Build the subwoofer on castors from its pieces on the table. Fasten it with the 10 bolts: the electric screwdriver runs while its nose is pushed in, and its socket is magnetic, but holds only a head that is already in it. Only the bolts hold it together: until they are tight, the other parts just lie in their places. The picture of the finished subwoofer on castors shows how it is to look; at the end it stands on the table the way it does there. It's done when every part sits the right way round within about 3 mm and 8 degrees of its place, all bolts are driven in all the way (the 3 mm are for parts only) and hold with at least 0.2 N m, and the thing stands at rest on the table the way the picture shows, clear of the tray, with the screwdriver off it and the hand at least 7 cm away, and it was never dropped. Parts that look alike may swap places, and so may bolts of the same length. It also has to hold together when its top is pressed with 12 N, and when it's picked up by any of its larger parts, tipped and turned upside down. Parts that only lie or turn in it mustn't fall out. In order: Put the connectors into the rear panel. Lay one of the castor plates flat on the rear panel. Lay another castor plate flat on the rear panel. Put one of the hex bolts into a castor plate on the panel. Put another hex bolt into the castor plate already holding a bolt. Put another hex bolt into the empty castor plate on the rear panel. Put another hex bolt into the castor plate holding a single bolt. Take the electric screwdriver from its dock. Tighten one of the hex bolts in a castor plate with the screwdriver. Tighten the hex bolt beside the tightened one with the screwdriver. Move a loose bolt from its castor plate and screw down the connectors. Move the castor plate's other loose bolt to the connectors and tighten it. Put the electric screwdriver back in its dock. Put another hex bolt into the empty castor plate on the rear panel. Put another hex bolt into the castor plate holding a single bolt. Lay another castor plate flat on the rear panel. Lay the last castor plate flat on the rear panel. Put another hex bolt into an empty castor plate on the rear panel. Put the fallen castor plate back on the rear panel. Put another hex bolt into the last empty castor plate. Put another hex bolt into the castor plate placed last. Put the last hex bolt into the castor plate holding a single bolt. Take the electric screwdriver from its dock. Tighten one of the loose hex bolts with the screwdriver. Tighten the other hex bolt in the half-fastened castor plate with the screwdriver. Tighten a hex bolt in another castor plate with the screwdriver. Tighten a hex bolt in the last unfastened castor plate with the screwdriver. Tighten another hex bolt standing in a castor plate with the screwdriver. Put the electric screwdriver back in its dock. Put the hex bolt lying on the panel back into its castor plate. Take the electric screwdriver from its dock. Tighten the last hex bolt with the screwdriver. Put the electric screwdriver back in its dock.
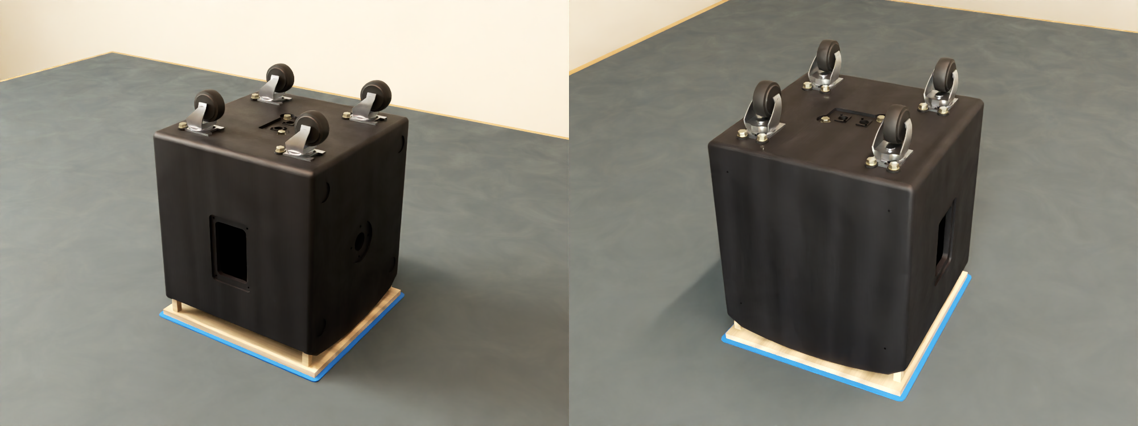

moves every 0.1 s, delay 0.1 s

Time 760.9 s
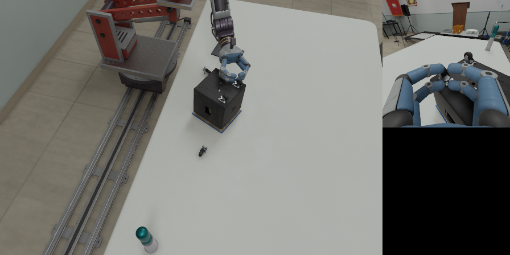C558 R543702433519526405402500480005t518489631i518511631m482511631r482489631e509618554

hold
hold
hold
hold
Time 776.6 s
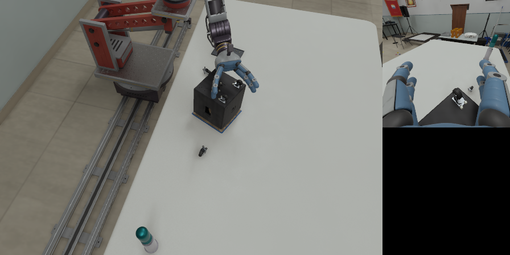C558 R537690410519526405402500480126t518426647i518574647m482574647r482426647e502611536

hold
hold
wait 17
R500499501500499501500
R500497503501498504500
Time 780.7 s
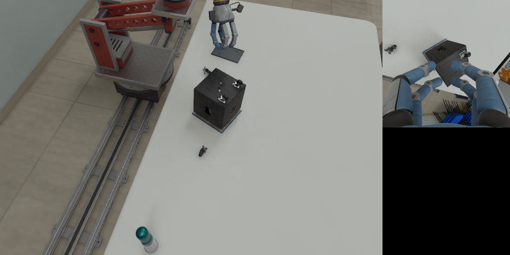C558 R530684462512589455550456426037t518469645i518522644m482522644r482478644e492586568

R493508524511476518500
R494510522512475517500
R494514519514474518500
R495519515516474518500
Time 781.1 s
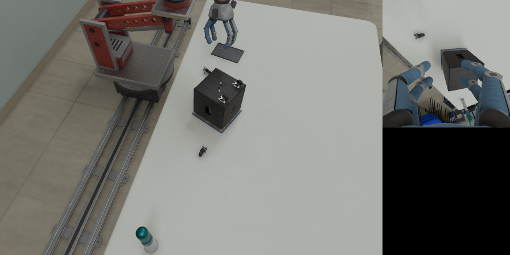C558 R527688472501596473582484445060t518462646i518537647m482538647r482463647e493587568

R495523512517474517500
R495525510518474516500
R496526509519474516500
R497526508521474515500
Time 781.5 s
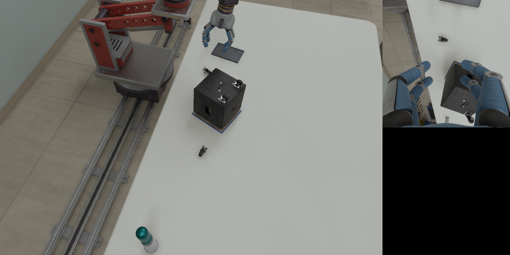C558 R524696477485599491596512475060t518462646i518538647m482538647r482463647e499592560

R497526508522475514500
R497526508523475513500
R498527508524476512500
R499527508525477511500
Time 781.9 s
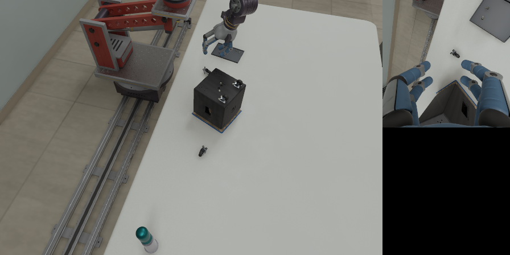C558 R522708482462591514591534524060t518462646i518538647m482538647r482463647e508603548

R499527507526478510500
R498525506525480509500
R497524505525482508500
R499525505527483508500
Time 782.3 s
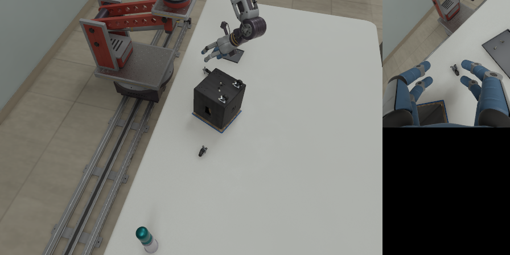C558 R520719485442576530572530562060t518462646i518538647m482538647r482463647e517618537

R500527505528484508500
R500527505526487507500
R499523504522490506500
R499518503516493504500
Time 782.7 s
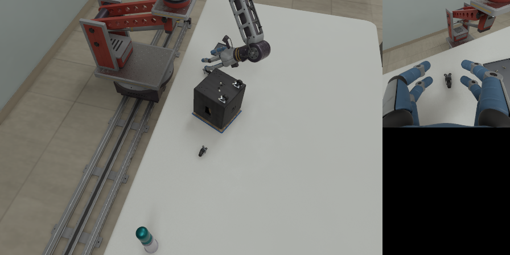C558 R520729487428555542555509583060t518462646i518538647m482538647r482463647e525637528

R499510502509496502500
R500504501504499501500
hold
R500500500500500500500
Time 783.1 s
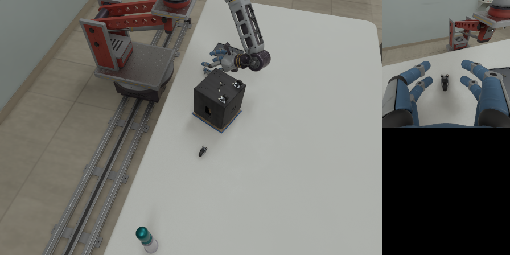C558 R520732488424547545551500586060t518462646i518538647m482538647r482463647e528647525

hold
hold
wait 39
R500503500t500502500i500498500m500498500r500502500
R498512499t500506500i500494500m500494500r500506500
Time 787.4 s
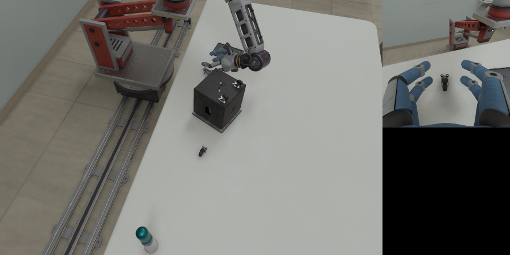C558 R519732488424547545551500586060t518462646i518538647m482538647r482463647e528647525

R497521498t500509500i500491500m500491500r500509500
R497524499t500511500i500489500m500489500r500511500
R498521500t500511500i500488500m500488500r500512500
R499516500t500503500i500495499m500495499r500505499
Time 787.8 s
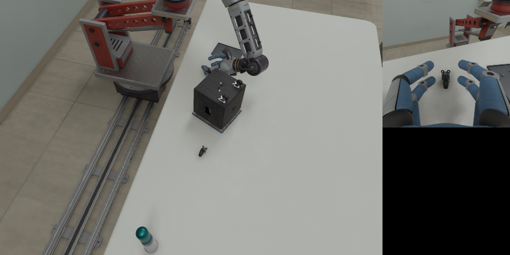C558 R519739488424547545551500586044t518470646i518530647m482530647r482470647e528652524

R499510499t500511497i500484495m500484495r500516495
Rt500519493i500472489m500473489r500528489
R500501500t500524490i500468485m500468485r500532485
Rt500516494i500478490m500477490r500523489
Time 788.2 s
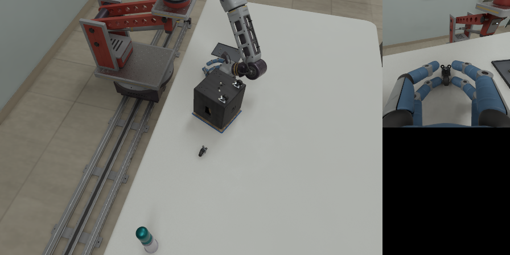C558 R518744487424547545551500586013t518484644i518513643m482515643r482486643e528655523

Rt500488506i500518508m500511505r500488505
Rm500516507r500483507
Rr500485506
Rt500495501m500507502
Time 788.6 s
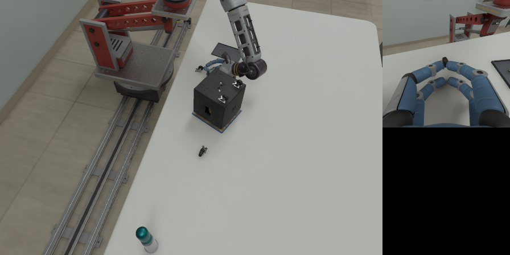C558 R518744488424547545551500586013t518484645i518513644m482514645r482486645e528655523

Rt500504500i500497500m500497500r500504500
Rt500506500i500495500m500496500r500505500
Rt500505500m500495500r500505500
Rt500505500i500495500m500496500r500505500
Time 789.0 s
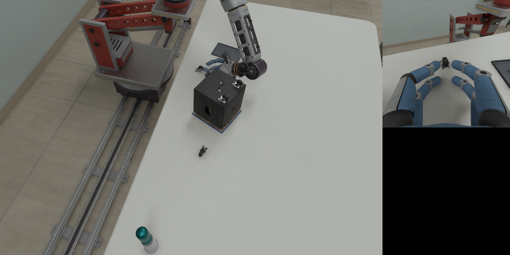C558 R518744488424547545551500586018t518483647i518517646m482518646r482482646e528655523

Rt500505500i500495500m500496500r500505500
Rt500505500i500495500m500495500r500505500
Rt500505500i500495500m500496500r500505500
Rt500505500i500495500m500495500r500505500
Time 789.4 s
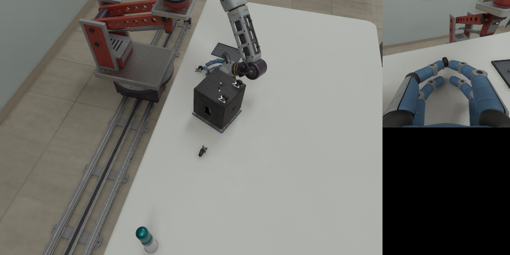C558 R518744488424547545551500586007t518489647i518512647m482514646r482488647e528655523

Rt500505500i500495500m500495500r500505500
Rt500504500i500495500m500495500r500505500
Rm500495500r500504500
Rt500503499i500496498m500498499r500503499
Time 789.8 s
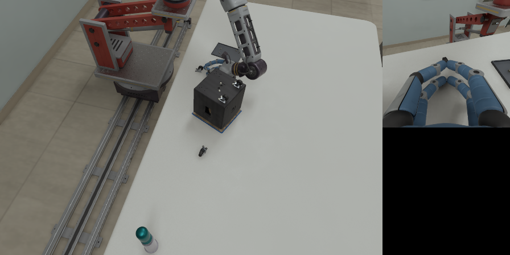C558 R518744488424547545551500586000t518494647i518508647m482508647r482493647e528655523

Rt500506498i500493497m500494498r500506497
Rt500505498i500493497
Rt500505498
Rm500495498
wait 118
Ri500492497m500494498r500506498
R500498499t500511494i500484492m500486493r500515493
R500495499t500518490i500474485m500476486r500525486
R501490499499500498500t500523486i500468479m500470480r500530480
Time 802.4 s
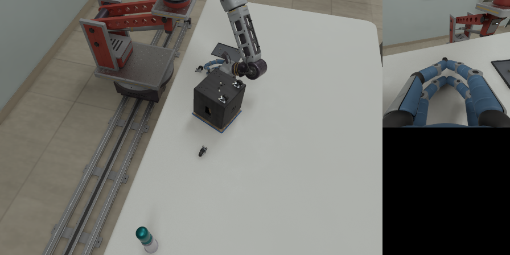C558 R518743487424547545551500586000t518496647i518507647m482506646r482495646e528655523

R502486499498499495500t500523486i500466478m500469480r500532479
R502485499495498489500t500517489i500473483m500475484r500525484
R500488500493496483500t500499497i500494494m500496495r500503495
R497491502490494477500t500483500i500516500m500516500r500482500
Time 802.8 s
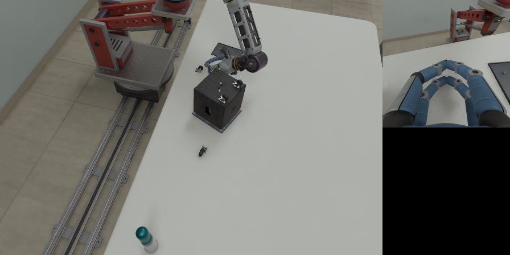C558 R519738487429557540549499587000t518496646i518506646m482506646r482496646e527647525

R494494503488493472500t500478501i500521501m500521501r500477501
R493494505488493470500
R492495505488494471500i500512501
R492496506488493471500i500505500
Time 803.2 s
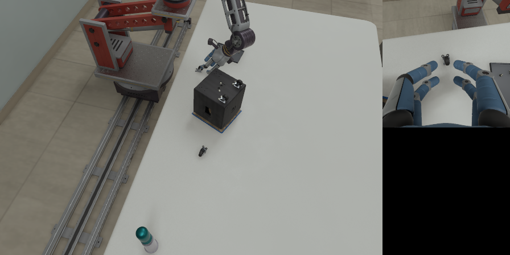C558 R517737488454585523538495592033t518475647i518524647m482524646r482475646e517622533

R491497506488493470500
R491497506488493471500
R491497505489494474500
R493497504491495480500
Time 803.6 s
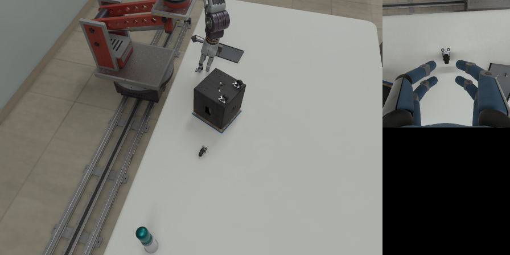C558 R515736490491599505527497596038t518473647i518527647m482527646r482473647e501604544

R494498502494497486500
R496499501497499492500
hold
hold
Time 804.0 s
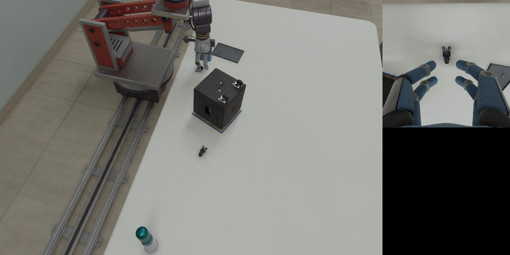C558 R513736491509600498523500597038t518473647i518527647m482527646r482473647e493598548

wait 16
Rt500502500i500499500m500499500r500501500
R501507501t500505500i500496500m500496500r500504500
R503515501499501500500i500495500r500505500
R503519500m500496500
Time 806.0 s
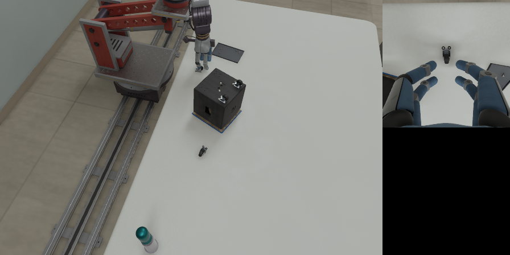C558 R513736491509600498523500597035t518475647i518526647m482526646r482474647e493599547

R501517499t500505498i500493498m500493498r500507498
R500513499t500511497i500486496m500486496r500514496
R499509500t500499500i500500501m500500501r500500501
R499504501t500496502i500504502m500504502r500496502
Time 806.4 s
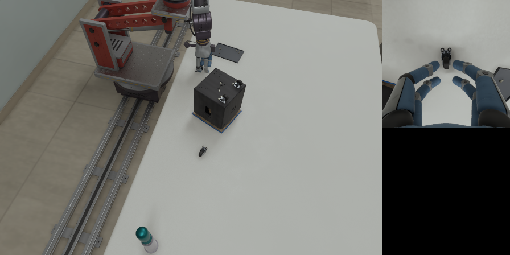C558 R514743491509600497524500597020t518482645i518518645m482518645r482482645e494602543

Ri500507502r500493502
hold
Ri500501500
Rt500500499
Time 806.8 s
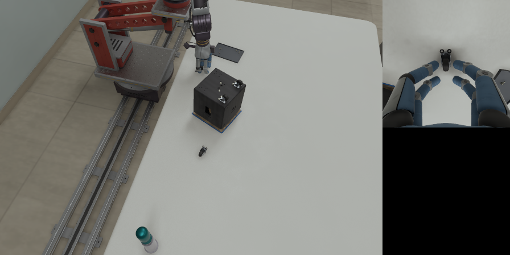C558 R514744491509600497524501597028t518478647i518522647m482521647r482479646e495603543

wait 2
Rt500502500i500498500m500498500r500501500
Rt500504500i500495500m500495500r500505500
Ri500495500
Rt500504500i500495500m500495500r500505500
Rt500504500i500495500m500495500r500505500
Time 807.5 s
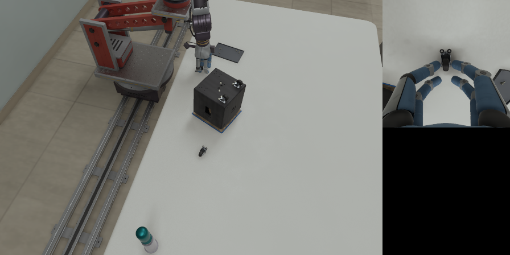C558 R514744491509600497524501597020t518482646i518518647m482517647r482482646e495603543

Rt500504500i500495500m500495500r500505500
Rt500499500i500499500m500495500r500505500
Rm500495500r500505500
Rm500495500r500505500
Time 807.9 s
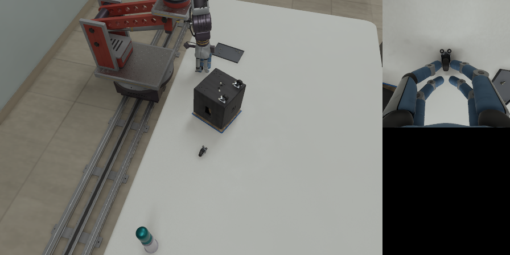C558 R514744491509600497524501597017t518483647i518516647m482512647r482488647e494603543

Rm500495500r500505500
Rm500495500r500505500
Ri500498499m500499499r500501499
Rt500504498i500492497m500495497r500505497
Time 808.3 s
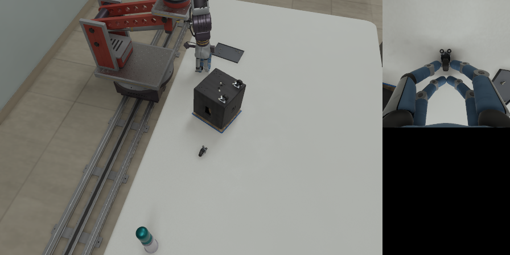C558 R514744491509600497524501597018t518482647i518516647m482507647r482493647e495603543

Rt500508498i500488496m500490495r500509495
Rt500510496i500486494m500488494r500512494
Rt500509497i500487495r500511495
Rm500489495r500511495
hold
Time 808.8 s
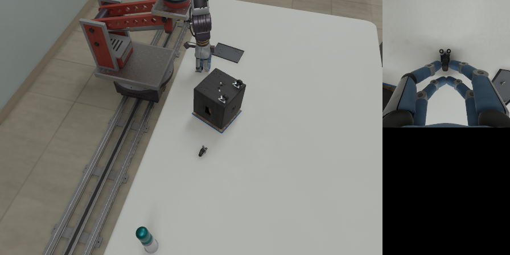C558 R514744491509600497524501597014t518484646i518513646m482505645r482494645e495603543

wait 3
R500499500
R501496500
R501492500
R500486499
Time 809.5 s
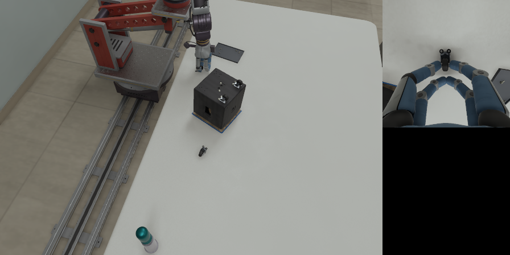C558 R514743491509600497524500597014t518484646i518513646m482505645r482494645e494603543

R500479496500501500500
R499472492500503500500
R500466487500504500500
R500463482500505500500
